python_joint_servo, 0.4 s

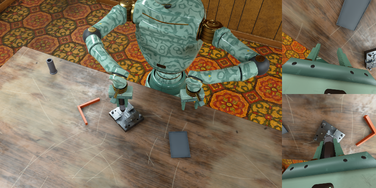R joints 109 13 -98 74 130 -104 73, 575 -48 160, 0 0 -100, 33 -94 0, 29. L joints 111 61 -105 125 119 -98 123, 427 260 122, 0 -1 -100, 51 -86 1, 56. Torso joints 236. Base. Camera 1304 407 1279, -57 -27 -77, -41 91 -2
right.servo_j([1.906, 0.222, -1.709, 1.288, 2.275, -1.811, 1.277])
right.gripper.move(0.029)
left.servo_j([1.940, 1.070, -1.830, 2.180, 2.079, -1.707, 2.152])
left.gripper.move(0.056)
torso.move(0.236)
base.move(0.000, 0.000, 0.000)

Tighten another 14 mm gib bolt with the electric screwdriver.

right.servo_j([1.897, 0.220, -1.710, 1.282, 2.269, -1.807, 1.271])
right.gripper.move(0.019)
left.servo_j([1.940, 1.069, -1.830, 2.179, 2.080, -1.708, 2.151])
